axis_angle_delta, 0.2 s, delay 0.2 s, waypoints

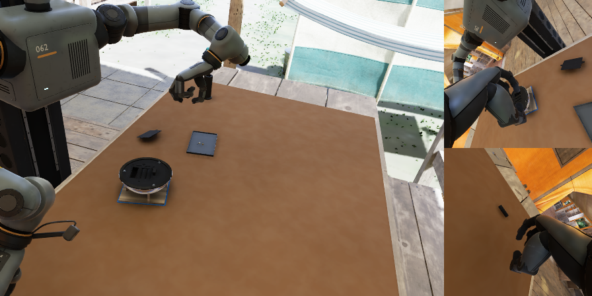R 470 -497 832, -22 -14 -97, 34 -94 6, 13, tips 17 26 108, 26 67 109, 6 44 75, -13 40 66. L 425 182 978, 13 -23 -96, 75 66 -6, 13, tips 17 -25 108, 26 -67 109, 6 -44 75, -13 -40 67. Base. Camera 961 -656 1478, -36 75 -55, 87 49 10

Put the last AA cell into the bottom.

right position: 0.6 -8.2 -2.1; rotation: 0.00 -0.02 -1.00 15.9; gripper: 1.4; thumb: 0.0 0.0 0.0; index: 0.0 -0.1 0.0; middle: 0.0 0.0 -0.1; ring: 0.0 0.0 -0.1
left position: 0.0 0.0 0.0; rotation: 0.80 0.55 -0.22 0.3; gripper: 1.4; thumb: 0.0 0.0 0.0; index: -0.1 0.0 0.0; middle: 0.0 0.0 -0.1; ring: 0.0 0.0 -0.1
base: 0.0 0.0 0.0
